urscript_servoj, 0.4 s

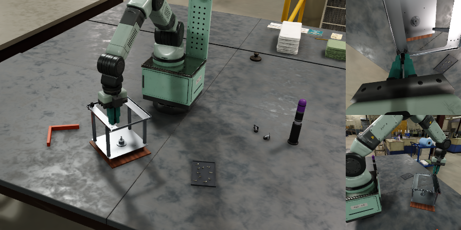R joints -7 43 -7 86 7 52 -61, 552 -11 223, -1 0 -100, -85 53 1, 11. Camera 1627 648 1026, -79 -31 -53, -39 92 4
servoj([-0.1172, 0.7582, -0.1287, 1.4959, 0.1179, 0.8992, -1.0644])
rq_move(224)

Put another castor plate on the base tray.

servoj([-0.1152, 0.7647, -0.1265, 1.4990, 0.1158, 0.8810, -1.0726])
rq_move(255)
